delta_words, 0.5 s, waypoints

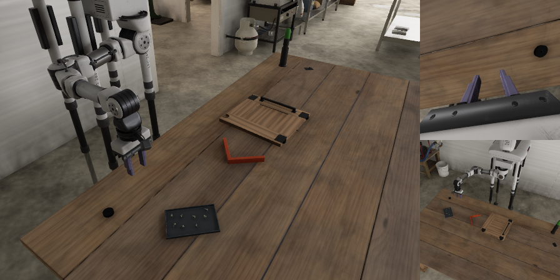R -226 600 659, 0 100 0, -56 0 -83, 42. Base. Camera 672, 0 60 80, 100 0 0

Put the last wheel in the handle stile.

R right 1 tipaway 0 B500413500
